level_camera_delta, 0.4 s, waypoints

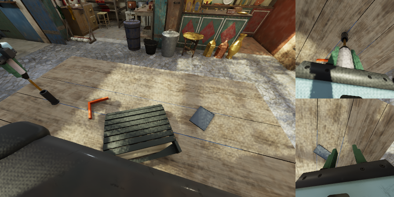R 508 287 116, 0 100 -1, 22 -1 -98, 46. L -644 297 420, -1 100 0, -21 0 98, 34. Base. Head 15 50. Camera 544, 0 77 64, 100 0 0

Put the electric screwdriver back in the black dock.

R500500500 L500563501500500499467 B500500500 E500500
